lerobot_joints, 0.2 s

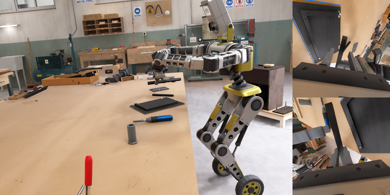R joints 90 36 -90 92 -61 55 47, 479 -6 176, 0 71 -71, 0 -71 -71, 14. L joints 87 28 -81 71 -61 67 37, 546 24 193, 0 -70 -71, 0 -71 70, 45. Torso joints 326. Base. Camera 940 1620 521, -19 -95 -26, -97 22 -8
{"right_j1.pos": 90.5, "right_j2.pos": 36.0, "right_j3.pos": -89.8, "right_j4.pos": 92.1, "right_j5.pos": -60.6, "right_j6.pos": 54.5, "right_j7.pos": 46.9, "right_grip.pos": 13, "left_j1.pos": 87.2, "left_j2.pos": 28.4, "left_j3.pos": -80.6, "left_j4.pos": 70.9, "left_j5.pos": -60.7, "left_j6.pos": 67.4, "left_j7.pos": 37.0, "left_grip.pos": 41, "t1.pos": 326.0, "forward.pos": 0.0, "left.pos": 0.0, "turn_left.pos": 0.0}

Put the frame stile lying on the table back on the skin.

{"right_j1.pos": 90.5, "right_j2.pos": 35.9, "right_j3.pos": -89.8, "right_j4.pos": 92.1, "right_j5.pos": -60.6, "right_j6.pos": 54.5, "right_j7.pos": 46.9, "right_grip.pos": 0, "left_j1.pos": 86.0, "left_j2.pos": 27.5, "left_j3.pos": -81.0, "left_j4.pos": 71.6, "left_j5.pos": -61.1, "left_j6.pos": 65.9, "left_j7.pos": 37.3, "left_grip.pos": 41, "t1.pos": 326.0, "forward.pos": 0.0, "left.pos": 0.0, "turn_left.pos": 0.0}
